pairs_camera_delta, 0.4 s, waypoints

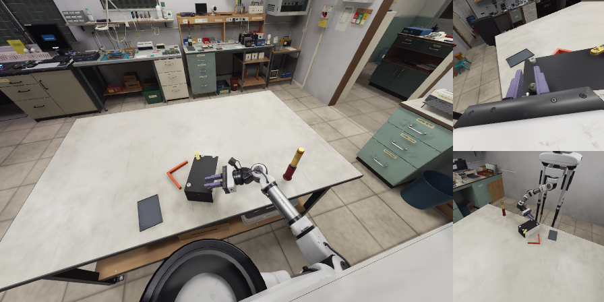R -81 136 667, -96 21 20, -1 -71 70, 23. Base. Head -17 47. Camera 716, 0 -69 -73

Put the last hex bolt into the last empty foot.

position x=-92 y=+13 z=-13 rotation rx=-8.9 ry=+22.5 rz=-4.3 grip=-14 | head pan=+0.1 tilt=+0.0
